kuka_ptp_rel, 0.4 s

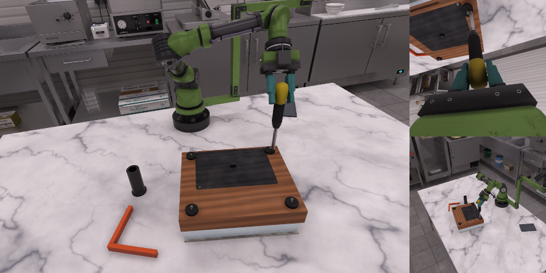R joints 25 55 108 100 135 -125 -47, 417 190 288, 58 -13 -81, 21 98 0, 39. Camera 941 -127 592, -80 16 -58, 23 97 -5

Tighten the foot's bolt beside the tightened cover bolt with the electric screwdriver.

PTP_REL {A1 -0.19, A2 -0.36, A3 0.00, A4 -0.64, A5 0.30, A6 -0.11, A7 -0.32}
GRIP(28.7)
